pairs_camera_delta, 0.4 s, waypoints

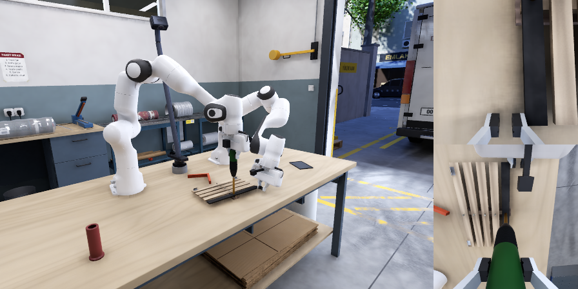R 81 51 1206, 2 97 23, 55 18 -82, 37. L 234 224 1303, -31 95 1, -54 -19 82, 15. Camera 1316, -3 -97 -23

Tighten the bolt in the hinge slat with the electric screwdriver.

R: position x=-1 y=+7 z=+2 rotation rx=+0.3 ry=-0.1 rz=+0.0 grip=-37 | L: position x=+0 y=+0 z=+0
